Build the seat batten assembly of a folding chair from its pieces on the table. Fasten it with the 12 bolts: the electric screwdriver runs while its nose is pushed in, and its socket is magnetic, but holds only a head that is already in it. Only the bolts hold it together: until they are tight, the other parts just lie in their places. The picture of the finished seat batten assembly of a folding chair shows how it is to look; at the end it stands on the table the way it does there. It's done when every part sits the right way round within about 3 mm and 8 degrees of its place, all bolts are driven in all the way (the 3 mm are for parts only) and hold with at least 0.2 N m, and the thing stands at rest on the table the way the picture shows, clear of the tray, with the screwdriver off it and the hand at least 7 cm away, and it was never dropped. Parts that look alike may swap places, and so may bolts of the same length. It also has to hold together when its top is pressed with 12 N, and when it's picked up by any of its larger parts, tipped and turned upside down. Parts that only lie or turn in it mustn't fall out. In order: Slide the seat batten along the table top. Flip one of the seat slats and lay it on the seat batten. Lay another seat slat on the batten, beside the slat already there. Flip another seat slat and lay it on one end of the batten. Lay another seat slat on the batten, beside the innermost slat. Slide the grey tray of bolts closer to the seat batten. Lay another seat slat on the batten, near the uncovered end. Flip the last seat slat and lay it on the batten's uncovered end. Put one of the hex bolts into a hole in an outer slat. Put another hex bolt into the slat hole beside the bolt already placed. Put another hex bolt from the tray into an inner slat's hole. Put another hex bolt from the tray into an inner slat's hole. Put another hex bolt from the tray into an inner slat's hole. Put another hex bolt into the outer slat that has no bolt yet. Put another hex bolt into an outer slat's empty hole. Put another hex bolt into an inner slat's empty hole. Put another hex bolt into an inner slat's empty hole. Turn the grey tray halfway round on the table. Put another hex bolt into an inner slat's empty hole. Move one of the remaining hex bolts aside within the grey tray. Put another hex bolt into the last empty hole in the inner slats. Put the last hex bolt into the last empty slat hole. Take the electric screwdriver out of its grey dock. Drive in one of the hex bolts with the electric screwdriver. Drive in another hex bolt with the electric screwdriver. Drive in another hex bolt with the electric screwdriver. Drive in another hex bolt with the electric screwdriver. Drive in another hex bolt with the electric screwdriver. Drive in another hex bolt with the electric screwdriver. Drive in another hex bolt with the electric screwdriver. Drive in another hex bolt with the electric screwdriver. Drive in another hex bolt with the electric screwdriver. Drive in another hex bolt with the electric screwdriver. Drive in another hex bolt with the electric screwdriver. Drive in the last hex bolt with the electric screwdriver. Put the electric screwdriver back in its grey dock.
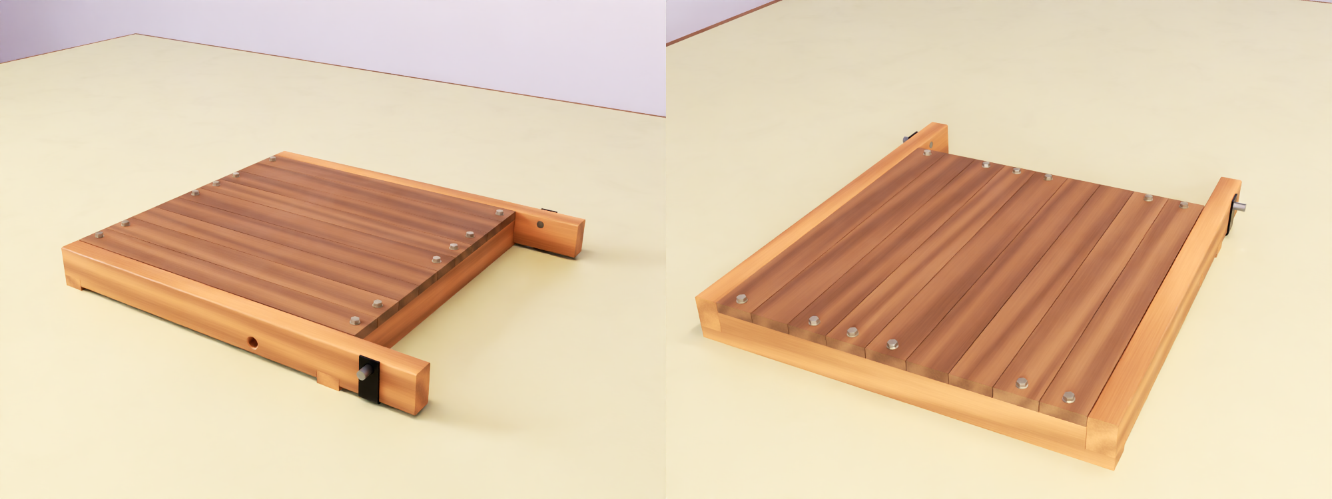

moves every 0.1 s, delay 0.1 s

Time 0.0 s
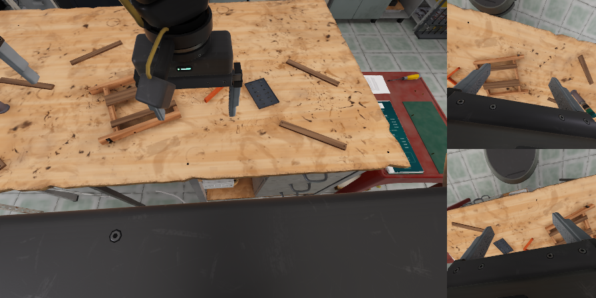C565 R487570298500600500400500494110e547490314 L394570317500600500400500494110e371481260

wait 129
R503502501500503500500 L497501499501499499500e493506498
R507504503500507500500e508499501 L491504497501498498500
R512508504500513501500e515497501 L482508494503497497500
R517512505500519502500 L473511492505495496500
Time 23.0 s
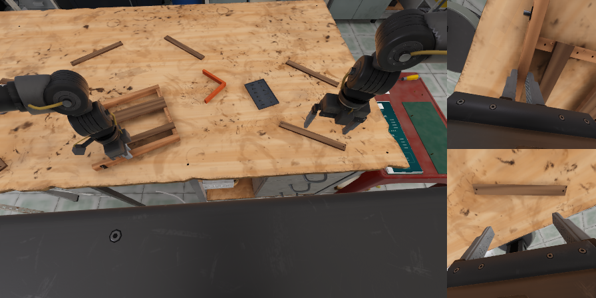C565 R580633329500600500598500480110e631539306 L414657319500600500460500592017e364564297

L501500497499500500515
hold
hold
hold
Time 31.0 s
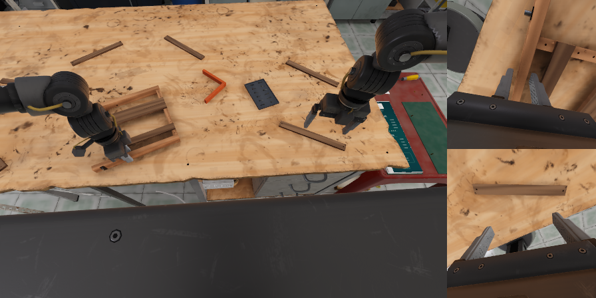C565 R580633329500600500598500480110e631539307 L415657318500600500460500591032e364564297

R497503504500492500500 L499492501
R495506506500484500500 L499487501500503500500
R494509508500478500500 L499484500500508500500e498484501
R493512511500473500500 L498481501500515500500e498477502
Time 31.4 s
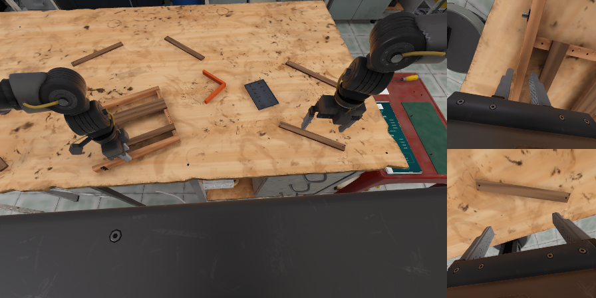C565 R579636332500600500600500500110e628540309 L414653318500600500464500593032e363560297

R493514514500469500500 L497481501500520500500
R491515514500467500500 L495484500500526500500
R490514514501467500500 L494486500500531500500
R490513515501466500500 L494487500500533500500
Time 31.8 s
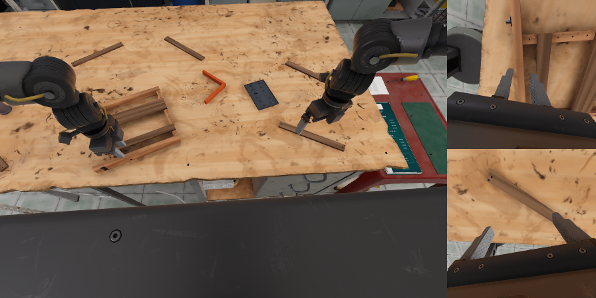C565 R575643338500600499589500545110e622544314 L412647318500600500500500600032e362554296

R492514515500466500479 L494488500499533500500e497485498
R493515515500468500500e486505510 L494488501499533500500
R494516513500470500461 L494488501500533500500e497487496
R494515511501476500500 L494488501500532500500
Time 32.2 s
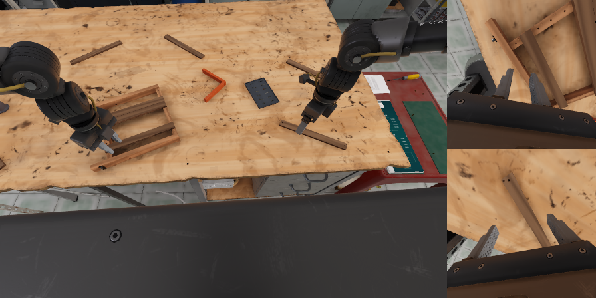C565 R572645343500600499563500577084e618543318 L410639318500600499541500591032e360547295

R495515507501482501483 L493489501500533500500
R497514503500489500500 L493491501500533500500
R498510502500495500500 L495489502500532500500
L495490501500528500500
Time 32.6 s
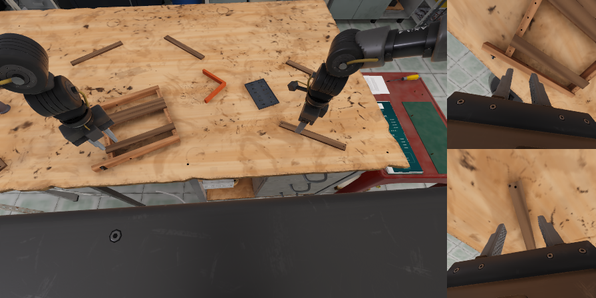C565 R570653346500600499543500590060e613547321 L408636319500600500578500562032e359545293

L495492501500524500500e499487498
L496494500500518500500
L498496501500512500500e501488500
L499499500500506500500
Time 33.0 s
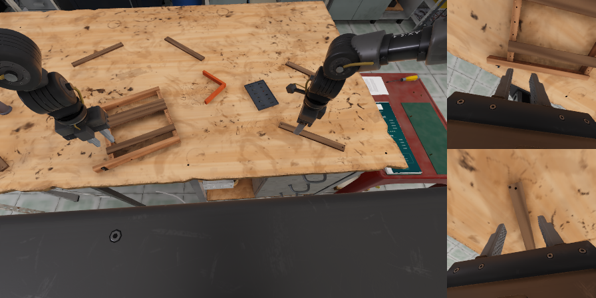C565 R570655346500600500543500590060e613549322 L406635319500600499594500535032e358542292

hold
hold
hold
hold
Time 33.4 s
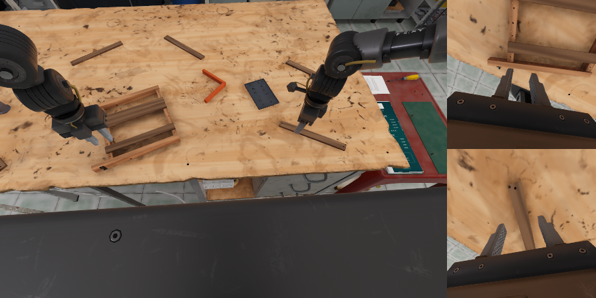C565 R570654346500600500544500590060e613548321 L406633320500600500595500531032e358539291

hold
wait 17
R504501498500499500495
R511503496
R520506492500500500490e519508488
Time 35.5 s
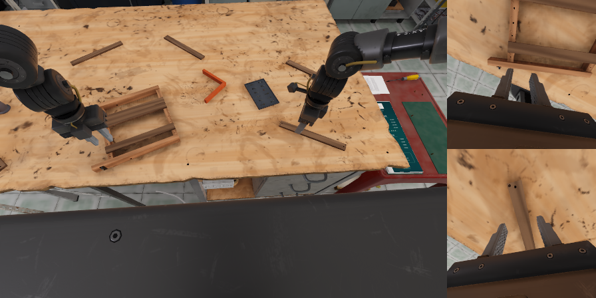C565 R571654345500600500543500590055e614548321 L406633319500600500595500532032e358539291

R529510487e528515480
R531514486500500500496 Le500498501
R524515491e517511486
R514515496
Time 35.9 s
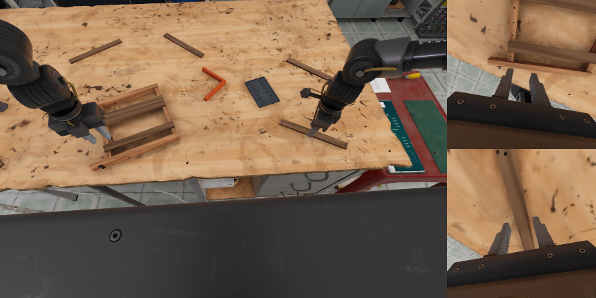C565 R583658341500600500543500590042e623552314 L406632320500600500595500532032e358538291

R505513497
R500506500
hold
hold
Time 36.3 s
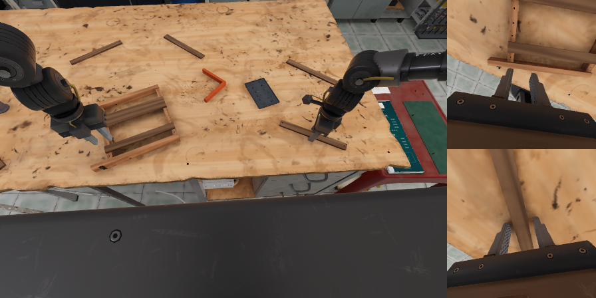C565 R584662340500600500543500590042e625554313 L406632319500600499595500532032e358538291

L500499500
R500500500500500500473
hold
hold
hold
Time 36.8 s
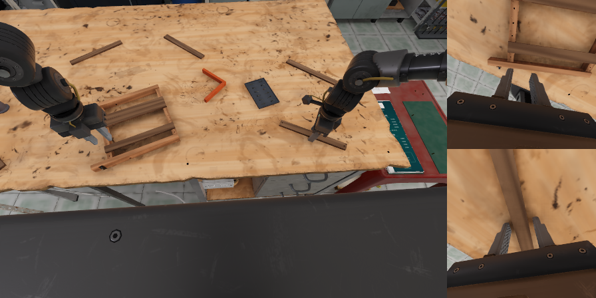C565 R584662340500600500543500590041e624554313 L406632320500600500595500532032e358538291

hold
hold
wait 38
R500497500 L505500501501500497500
R498492500500501501500 L512500503501501493500
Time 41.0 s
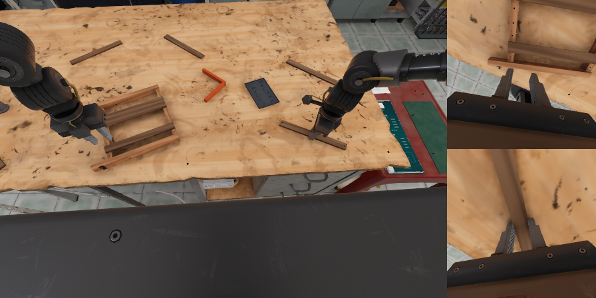C565 R584661340500600500543500590026e624554313 L406632320502600500595498532032e358538291

R493485499498502503500 L522498507502502487500
R486479497496503505500 L532496512504503480500
R475475495493506509500 L543494516506503474500
R464472493491508514500 L550493518506504469500
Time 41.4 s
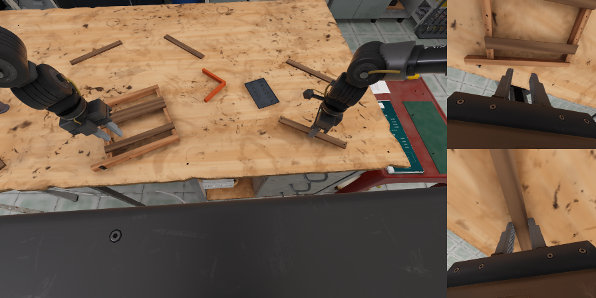C565 R578654339492600495547508588026e625551312 L419631324527596504592473527032e354543287

R456470493488511518500 L553492519506504467500e492522489
R450469493486512520500 L555490519507504466500
R448470492485513521500e500502500 L554489519507504466500
R446471491485513523500 L553488519507504465504
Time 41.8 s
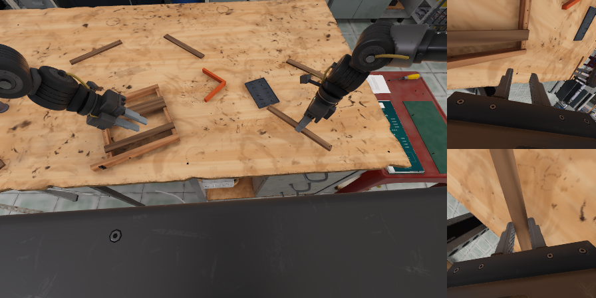C565 R559641336464592481555537575026e626550312 L441627332568573508571432518032e353553284

R445473492484514524500 L550489518508504465500
R445475493484514524500 L548490516508504466512
R443476494484515524500 L549488517507504467500
R442477494484515525500 L549487516506504468513
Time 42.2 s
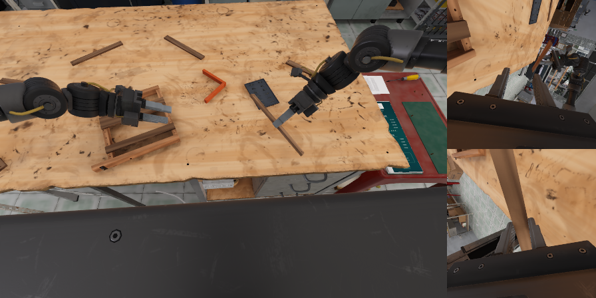C565 R539632334437573474551565556026e626556311 L459624338592539509538408508044e356565287

R442479495484515526500e499536494 L546490514505503473500
R443481497483515526500 L542494512504502479503
R443484497483516525500 L537496509503501486500
R444488497483516525500 L532497505502500492500
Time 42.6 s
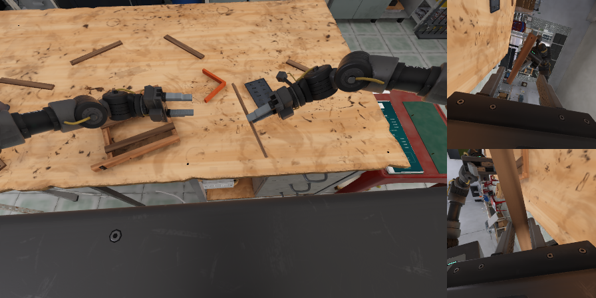C565 R512623332409535478530592525026e624574309 L479620344600503505503400501060e371586295

R450491497485515523500 L524498502e515508511
R457494499487513521500 L517499501500500499500
R468495500490510516500 L509500501
R479497501493507510500
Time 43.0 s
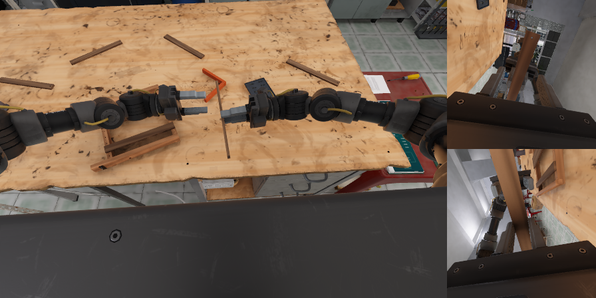C565 R494619331401505490504600504026e616594305 L487619345600500505500400500060e376588298

R489499500496505505500
R496500500499502502500
hold
R500500500
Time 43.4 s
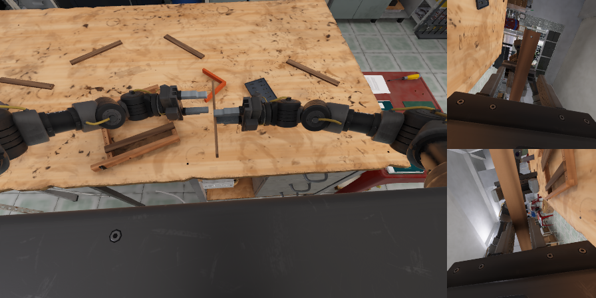C565 R492619332400500494500600501026e615597303 L487619345600500505500400500060e376588298

hold
hold
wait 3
L500500500500500500490
R500500500 L503500500
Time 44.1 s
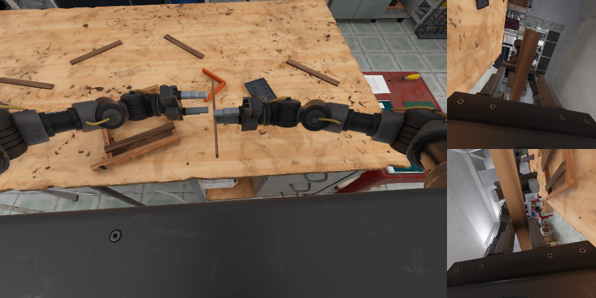C565 R492619331400500494500600501026e615597303 L487619345600500505500400500060e376588298

L506500500501500500484
L509499501
L510499502
L509499501
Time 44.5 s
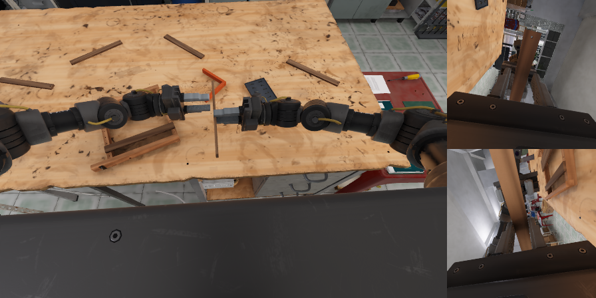C565 R492619331400500494500600501026e615597303 L490619345600500505500400499040e378589299

L506500500
L502500500
hold
hold
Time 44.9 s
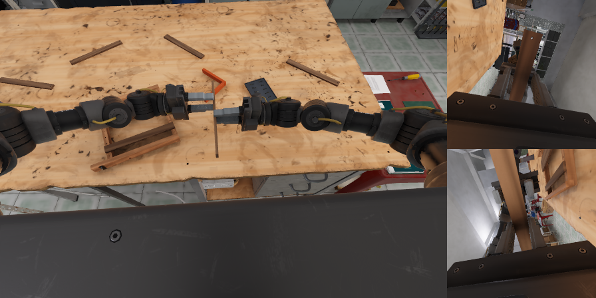C565 R492619331400500494500600501026e615597303 L492619346600500505500400499040e379589300

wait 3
L501500500
L502500500
hold
hold
L500499500500500500475
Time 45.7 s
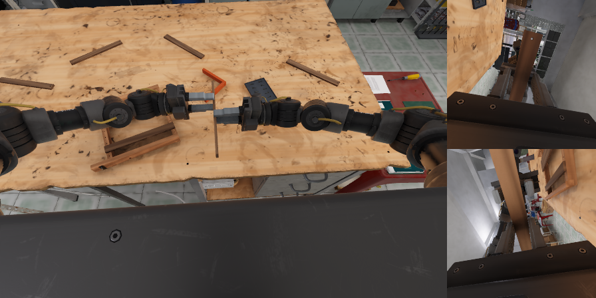C565 R492619331400500494500600501026e615597303 L492619346600500505500400499040e379589300

hold
hold
hold
hold
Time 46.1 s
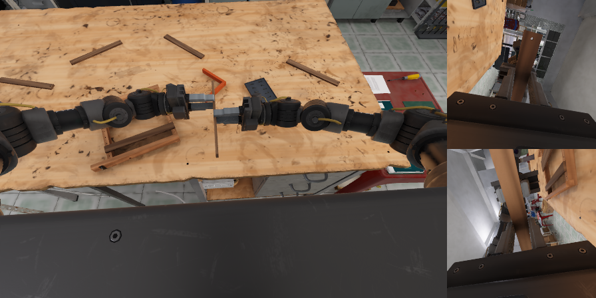C565 R492619331400500494500600501026e615597303 L492619346600500505500400499026e379589300

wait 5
R500500500500500500522
hold
hold
hold
hold
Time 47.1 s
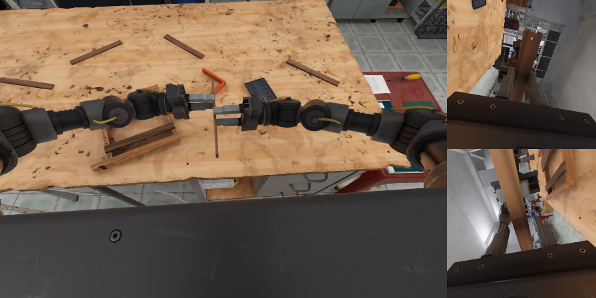C565 R492619331400500494500600501048e615597303 L492619346600500505500400499026e379589300

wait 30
R500500500500500500505
R504500500
R509500500500500500507
R518501501e513491495 L500500499501500500500
R526500501500500499504 L499500499501500501500
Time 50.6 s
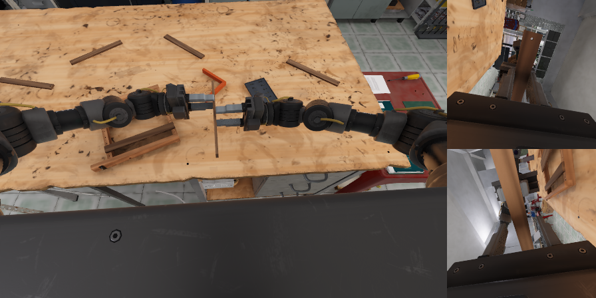C565 R496619332400500494500600501055e617596302 L492619346600500505500400499026e379589300

R533502502499501494500 L495500499503503504500
R538504502499502488500 L490499499505506508500
R543507501499502481500 L483499499508509514500
R546510499498503475500 L477500498510511518500
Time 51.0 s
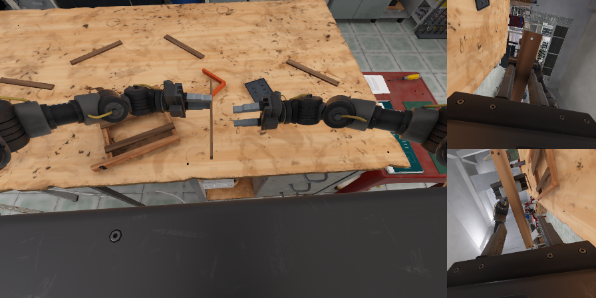C565 R511621332401516496516599499059e629585298 L488619345599511498511401491026e377581303

R548511498498504471500 L472501498512514521500
R551511499498504467504 L469503498513516523500
R555510499498504466500 L468506499514516525500
R557511498497504466500 L468509500514516525500
